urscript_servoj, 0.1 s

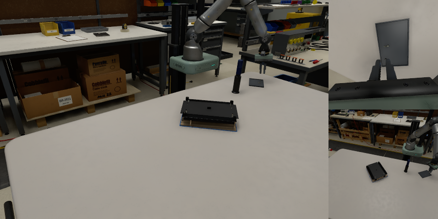R joints -42 34 -8 113 8 26 -94, 442 288 79, 10 6 -99, -83 -54 -11, 12. Torso joints 497. Base. Camera 1293 -1176 576, -72 53 -46, 59 81 1
servoj([-0.7377, 0.5917, -0.1351, 1.9805, 0.1452, 0.4602, -1.6478])
rq_move(227)
set_torso([0.497])
set_base([0.000, 0.000, 0.0000])

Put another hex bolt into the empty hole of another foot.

servoj([-0.7121, 0.6246, -0.0682, 1.9772, 0.1252, 0.4206, -1.7335])
